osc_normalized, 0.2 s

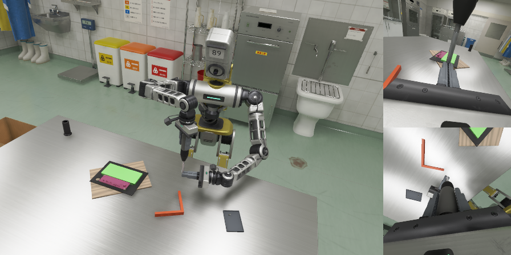R 494 -84 291, 0 0 -100, -72 -69 0, 38. L 490 -73 112, 8 -100 -1, -100 -8 0, 1. Base. Camera 1436 53 986, -84 -10 -53, -17 98 9

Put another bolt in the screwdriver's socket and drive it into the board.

[0.000, 0.000, 0.000, 0.000, 0.000, 0.000, 0.50, -0.004, 0.002, -0.027, 0.000, 0.000, 0.000, 0.98, 0.000, 0.000, 0.000]
